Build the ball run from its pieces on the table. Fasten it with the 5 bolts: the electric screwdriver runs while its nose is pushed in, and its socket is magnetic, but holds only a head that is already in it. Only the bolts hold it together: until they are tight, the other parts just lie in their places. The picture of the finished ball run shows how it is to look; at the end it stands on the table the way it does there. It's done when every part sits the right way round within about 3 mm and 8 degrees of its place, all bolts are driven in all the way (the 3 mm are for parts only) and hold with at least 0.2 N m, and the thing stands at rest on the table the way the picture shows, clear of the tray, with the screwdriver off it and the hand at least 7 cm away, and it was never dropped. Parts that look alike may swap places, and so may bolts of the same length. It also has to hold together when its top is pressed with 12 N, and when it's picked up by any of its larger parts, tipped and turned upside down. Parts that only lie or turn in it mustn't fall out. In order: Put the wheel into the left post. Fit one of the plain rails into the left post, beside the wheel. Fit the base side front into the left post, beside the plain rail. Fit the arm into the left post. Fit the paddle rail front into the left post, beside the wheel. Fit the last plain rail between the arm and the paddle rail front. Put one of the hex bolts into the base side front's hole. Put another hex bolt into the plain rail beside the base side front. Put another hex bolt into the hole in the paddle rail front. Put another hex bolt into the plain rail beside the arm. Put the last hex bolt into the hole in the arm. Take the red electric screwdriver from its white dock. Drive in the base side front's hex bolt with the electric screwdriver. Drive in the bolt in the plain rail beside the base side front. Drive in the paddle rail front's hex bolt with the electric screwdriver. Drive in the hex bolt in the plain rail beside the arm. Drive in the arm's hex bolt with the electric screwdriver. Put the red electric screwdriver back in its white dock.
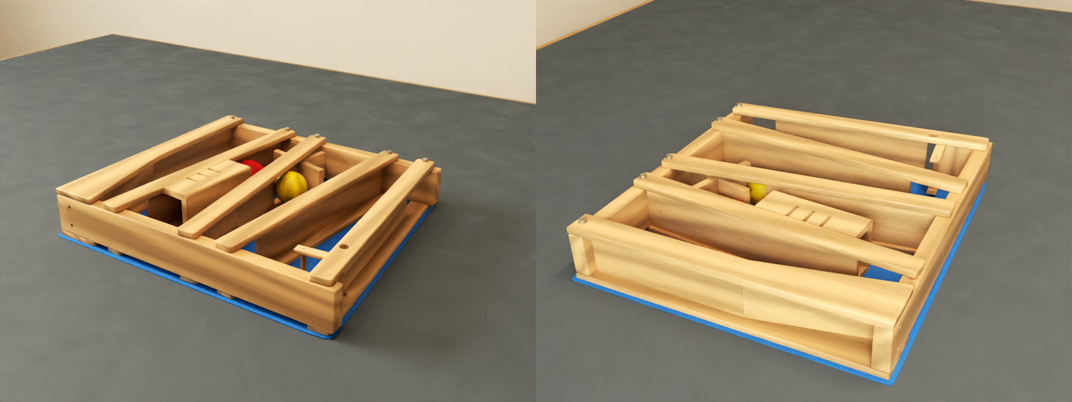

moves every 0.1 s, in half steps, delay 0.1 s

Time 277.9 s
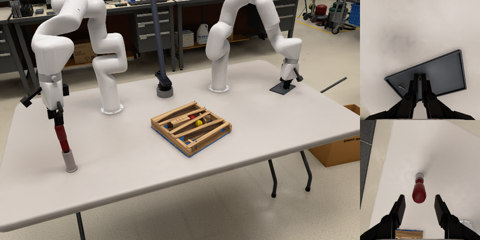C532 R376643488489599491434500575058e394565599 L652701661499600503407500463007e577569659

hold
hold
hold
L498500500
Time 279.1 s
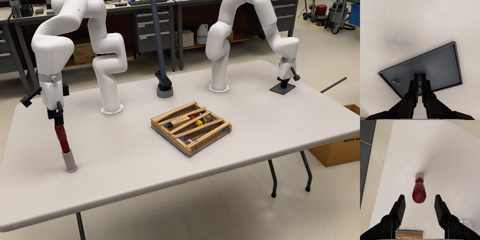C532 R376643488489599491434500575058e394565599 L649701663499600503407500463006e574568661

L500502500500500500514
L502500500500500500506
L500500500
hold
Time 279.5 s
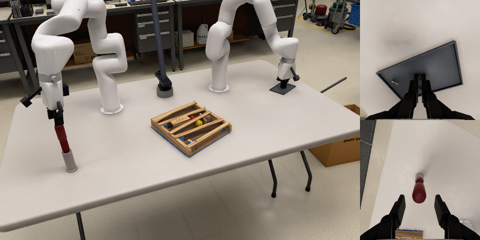C532 R376643488489599491434500575058e394565599 L648701663499600503407500463006e574568661

hold
hold
hold
hold
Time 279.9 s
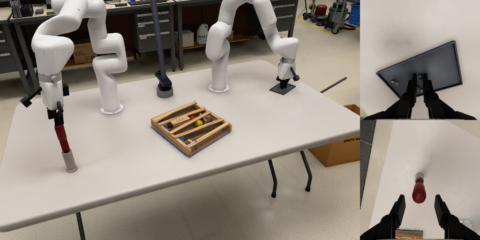C532 R376643488489599491434500575058e394565599 L648701663499600503407500463012e574568661

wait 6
L500498500
L500490498
L503482493498500498500
L508472486496500499500
L509466480493500497500
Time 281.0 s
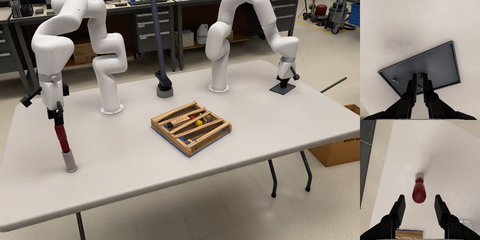C532 R376643488489599491434500575058e394565599 L648699662499600503407500463012e573567662

L510464478491500498500
L505472481493500497500
L504482487496500499500
L501492494
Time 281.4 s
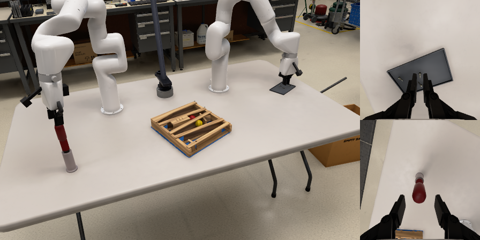C532 R376643488489599491434500575058e394565599 L650692658501600498407500463012e568566664

hold
hold
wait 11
L500502500
L500512500500498500500
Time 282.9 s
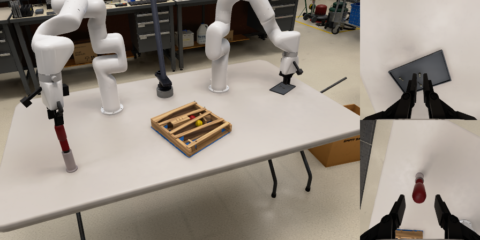C532 R376643488489599491434500575058e394565599 L650691658501600497407500463012e567566664

L498526500500496500500
L498536500500494500500
L498540502500494500500
L500534502
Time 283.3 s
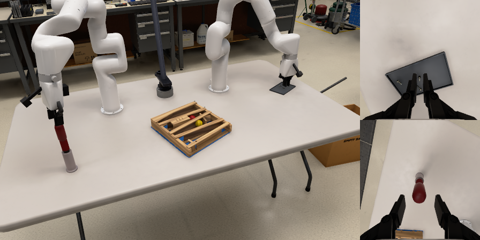C532 R376643488489599491434500575058e394565599 L650696658501600497408500461012e571567662

L500522502
L502510500
L502504502
hold
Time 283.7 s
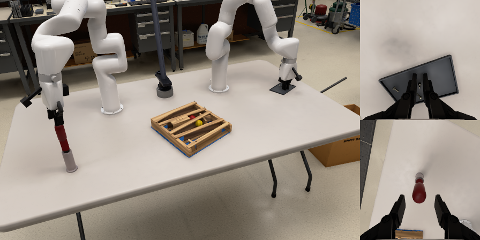C532 R376643488489599491434500575058e394565599 L650701658501600497409500459012e575568660

L500502500
L500502500
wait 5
L500502500498500500494
L500502500498500500494
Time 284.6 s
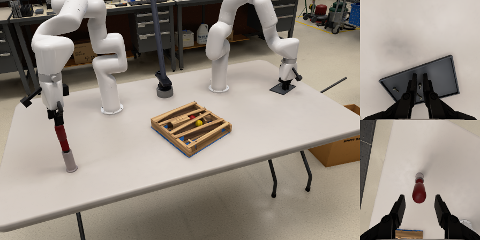C532 R376643488489599491434500575058e394565599 L650701658501600497409500459012e575568660

L500502500500500500494
L498502498500500500491
hold
L498502500500500500500
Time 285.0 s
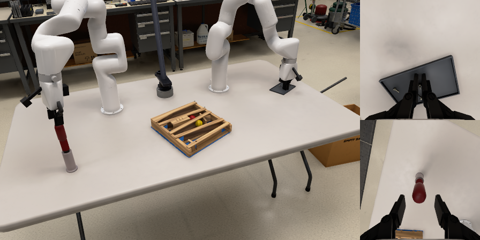C532 R376643488489599491434500575058e394565599 L650701658501600496409500459007e575569660

hold
L498496500
L498486498
L500470498
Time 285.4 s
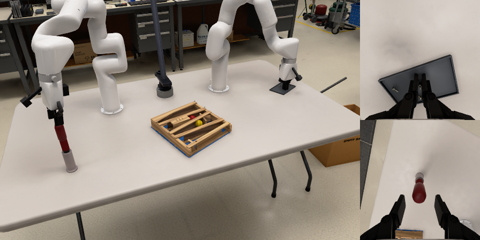C532 R376643488489599491434500575058e394565599 L650701658501600497409500459006e575568660

L500462500
L502464500
L502476500
L502486498
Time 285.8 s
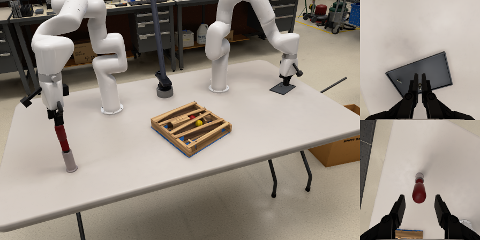C532 R376643488489599491434500575058e394565599 L650694658501600496409500459006e569566663

L500494500
hold
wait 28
L500496500
L500488500
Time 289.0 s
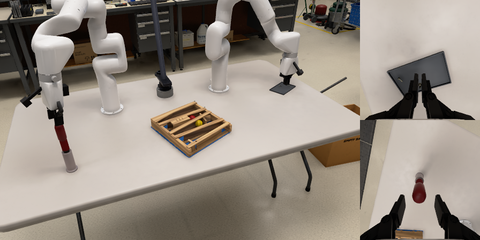C532 R376643488489599491434500575058e394565599 L650693658501600497409500459006e568566664

L497474492498504498500
L487462482496512499500
L473456462491524498500
L459456443487536496500
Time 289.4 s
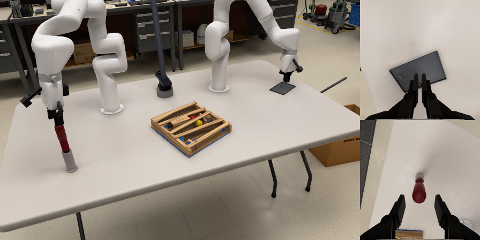C532 R376643488489599491434500575058e394565599 L648687655502600494407500465006e563565667

L450454426481544497500
L440456419480548500500
L436458416478550500500
L434464417478552502500
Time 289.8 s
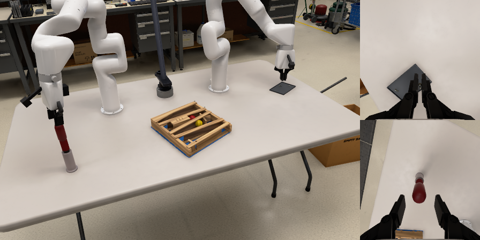C532 R376643488489599491434500575058e394565599 L637677640501598481400500497006e550564675

L432476419478552504500
L428488420479552506500
L420498419477552508500
L420500419477554510500
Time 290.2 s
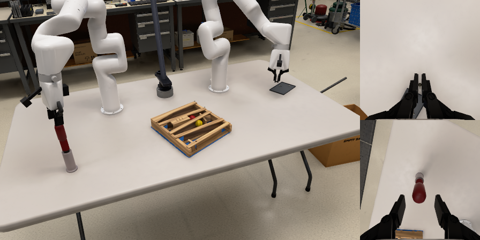C532 R376643488489599491434500575058e394565599 L622673623488594468406500534006e544565682

L419502423480552512500
L416500422480554514500
L416498428483552515500
L414498432485554517500
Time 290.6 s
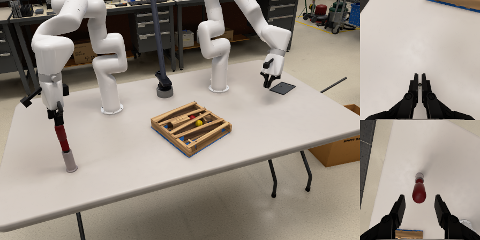C532 R376643488489599491434499575058e394565599 L605673606468588464426500567006e549565682

L411498435485554519500
L413498439488552521500
L414498441490554522500
L415500445492554522500
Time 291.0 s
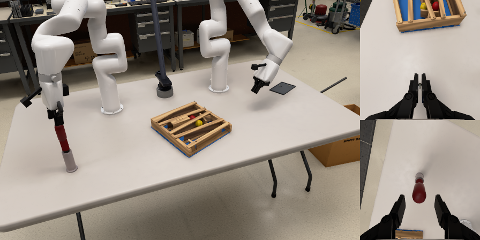C532 R376643488489599491434500575058e394565599 L586672593444579474457500590006e555564673

L413500447494554523500
L409500450496554525500
L410496454498554525500
L404496455500554524500
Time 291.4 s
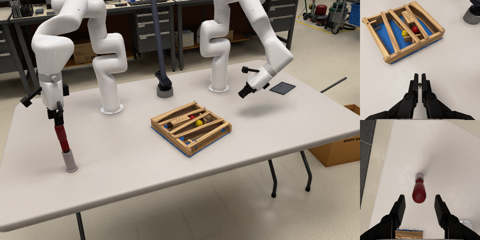C532 R376643488489599491434500575058e394565599 L568672583426568496495500600006e560566654

L405498459502552522500
L410506464504550522500
L426516475505538517500
L441528489504524511500
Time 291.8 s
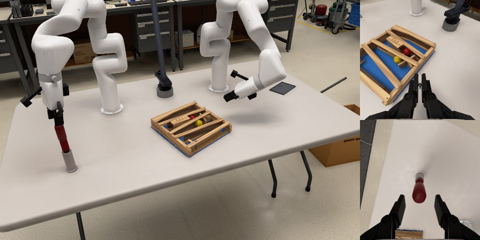C532 R376643488489599491434500575058e394565599 L549672574421556526531500595006e560572636

L455532498501514506500
L470532503
L480526504
L491516504
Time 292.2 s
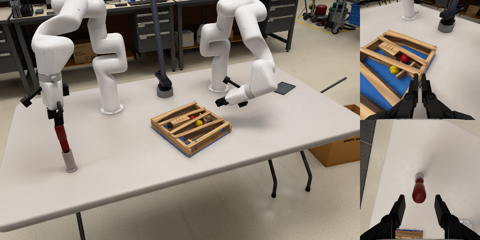C532 R376643488489599491434500575058e394565599 L540678574422552534540500592006e560576628

L496506503
hold
hold
hold
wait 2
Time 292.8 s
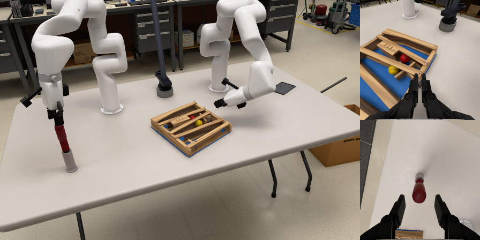C532 R376643488489599491434500575058e394565599 L539679575422552534540500592006e559576627

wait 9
L494502501502500498500
L481508508503498493500
L468514514502496489500
L462514515498498488500
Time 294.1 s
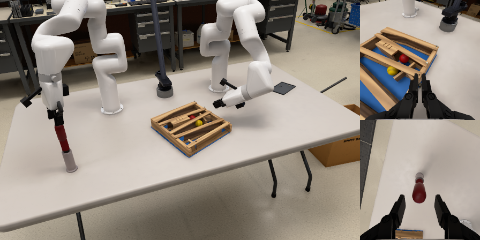C532 R376643488489599491434500575058e394565599 L537681575423554534539498592006e558576628

L462512513495500487500
L466510512494500489500
L474510511497500492500
L481508510
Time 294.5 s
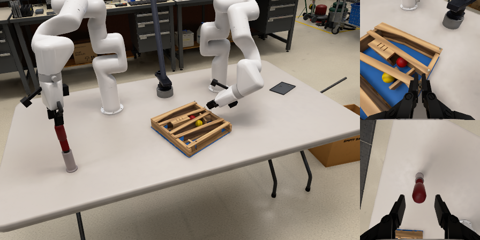C532 R376643488489599491434500575058e394565599 L530683578427561532538497592006e555573633

L485508507500500498500
L491508506
L494506501
L500504500
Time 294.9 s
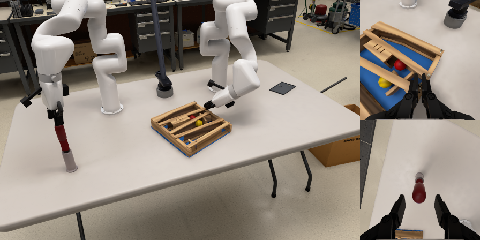C532 R376643488489599491434500575058e394565599 L527685580428562532538497592006e554572634

L500504502
L500504500
hold
hold
hold
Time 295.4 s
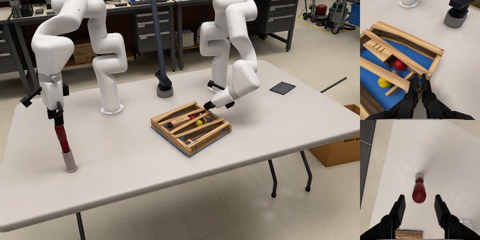C532 R376643488489599491434500575058e394565599 L527685580428562532538497592006e554572634

hold
hold
hold
hold
hold
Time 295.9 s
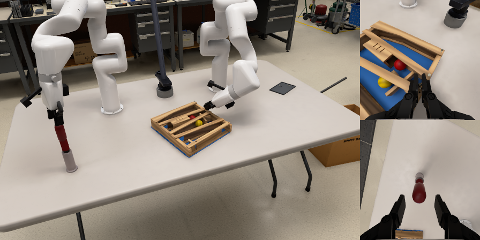C532 R376643488489599491434500575058e394565599 L527685580428562532538497592006e554572634

hold
hold
hold
hold
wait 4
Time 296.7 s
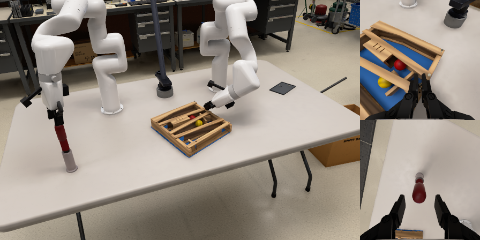C532 R376643488489599491434500575058e394565599 L527685580428562532538497592006e554572634

L500502502496502501500
L502500502494504501500
L504498499
L506498497498502500500
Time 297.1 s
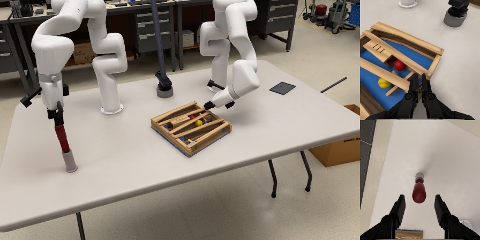C532 R376643488489599491434500575058e394565599 L527685580428562531539499592006e554572635

L506500497
L504502499
L504502499
hold
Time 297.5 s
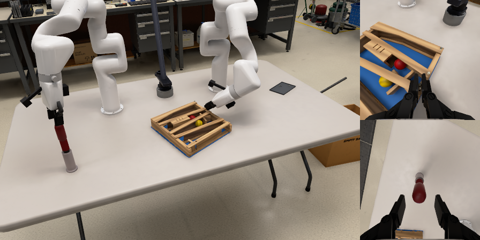C532 R376643488489599491434500575058e394565599 L528685579428562531540500592006e554572634

L504502499
L504502499
hold
L504502499
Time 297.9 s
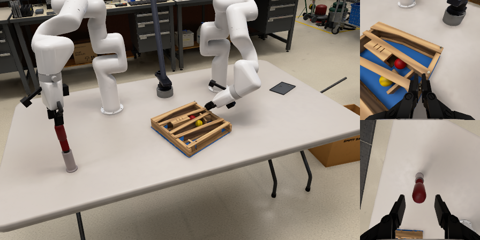C532 R376643488489599491434500575058e394565599 L528685579428562531540500592006e554572634

L504502499500500502500
L506502497501500504500
L504502497503498506500
L504502499506498509500
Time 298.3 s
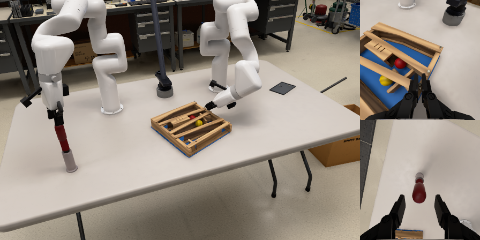C532 R376643488489599491434500575058e394565599 L529685579427561532540501591006e555573633

L502502502506500513500
L500502502507500515500
L500502502507500515500
L500504502507500515500
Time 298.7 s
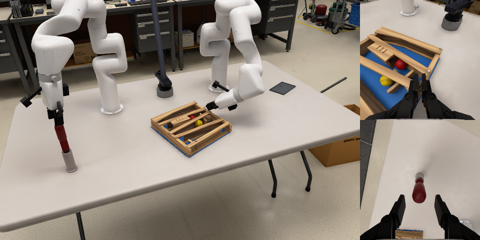C532 R376643488489599491434500575058e394565599 L530685579422553533540501592006e557575629

L502504500507502517500
L502504500507502517500
L500504500506500511500
hold
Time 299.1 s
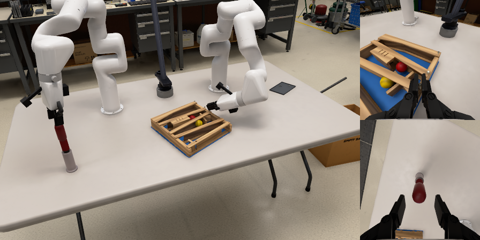C532 R376643488489599491434500575058e394565599 L530685578417542536540501592006e560580623

hold
hold
hold
hold
hold
